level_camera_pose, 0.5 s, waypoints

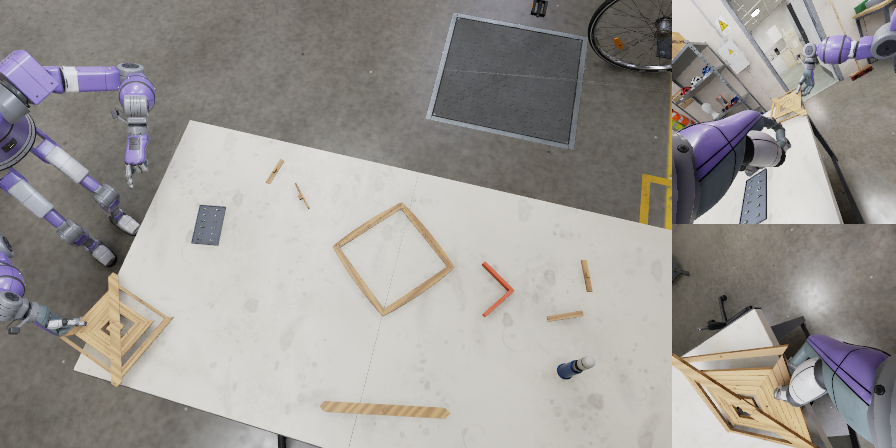R -864 1641 379, 96 27 9, -24 94 -25, 0, tips 16 39 125, 21 53 126, 4 53 125, -12 53 121. L -704 1525 866, -1 98 -21, 8 21 97, 0, tips 32 -78 95, 29 -110 122, 6 -40 64, -10 -38 59. Base. Camera 1689, -3 92 40, 100 3 0
R284910345596527509476594475000t500500500i500500500m500500500r500500500 L324881467499598479508521597000t500500500i500500500m500500500r500500500 B500500500

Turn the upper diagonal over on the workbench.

R281915354598522502478596485000t504528487i498477489m500495497r500498499 Lt500500501i500501500
